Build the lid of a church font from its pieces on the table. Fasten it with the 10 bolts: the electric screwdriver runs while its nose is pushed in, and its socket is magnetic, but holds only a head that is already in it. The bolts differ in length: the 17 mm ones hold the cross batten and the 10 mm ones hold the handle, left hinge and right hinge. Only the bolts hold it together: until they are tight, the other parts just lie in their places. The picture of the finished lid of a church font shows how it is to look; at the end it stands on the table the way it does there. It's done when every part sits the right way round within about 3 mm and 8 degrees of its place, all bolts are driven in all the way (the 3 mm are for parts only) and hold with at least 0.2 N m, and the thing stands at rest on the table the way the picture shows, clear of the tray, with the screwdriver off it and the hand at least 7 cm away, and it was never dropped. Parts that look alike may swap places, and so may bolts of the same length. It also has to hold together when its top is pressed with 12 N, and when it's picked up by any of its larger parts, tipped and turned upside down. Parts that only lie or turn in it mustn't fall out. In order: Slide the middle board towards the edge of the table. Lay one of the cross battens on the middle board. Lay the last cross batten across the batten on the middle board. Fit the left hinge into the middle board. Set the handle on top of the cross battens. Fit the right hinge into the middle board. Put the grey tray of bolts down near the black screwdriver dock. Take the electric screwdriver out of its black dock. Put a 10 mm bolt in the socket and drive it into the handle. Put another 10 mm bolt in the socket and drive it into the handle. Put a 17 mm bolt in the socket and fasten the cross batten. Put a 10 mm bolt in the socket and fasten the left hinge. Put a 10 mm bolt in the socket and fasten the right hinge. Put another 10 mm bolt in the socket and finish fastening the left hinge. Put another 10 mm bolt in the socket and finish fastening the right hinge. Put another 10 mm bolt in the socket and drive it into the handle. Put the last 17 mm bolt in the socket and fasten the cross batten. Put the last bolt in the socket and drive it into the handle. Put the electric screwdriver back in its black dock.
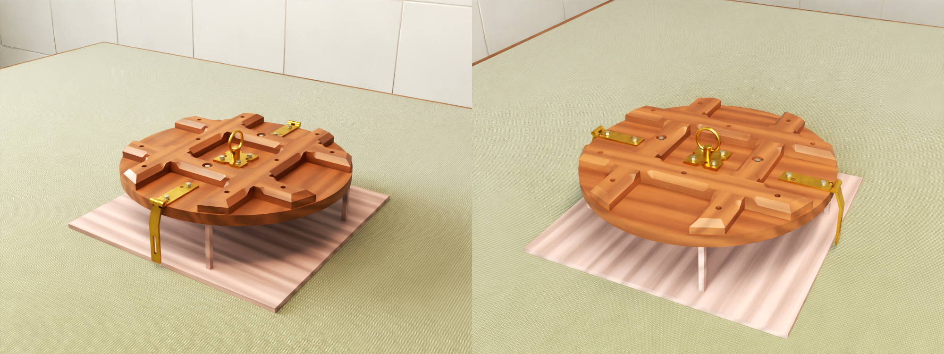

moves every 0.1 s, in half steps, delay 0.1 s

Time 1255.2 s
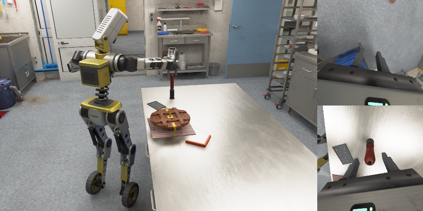C525 R525681787500600500582501558067e513630716 L383701838513594531538466586035e317653778

R498540499
R500532500
R500522500
R502514501
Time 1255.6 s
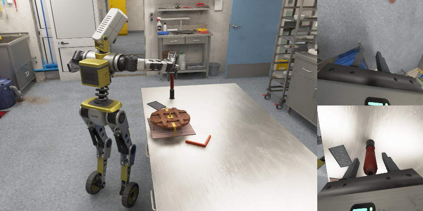C525 R525689787500600500582501558067e512634716 L383701838513594531538466586035e317653778

hold
R500502500
R498500499500498500460
R500500500500500500460
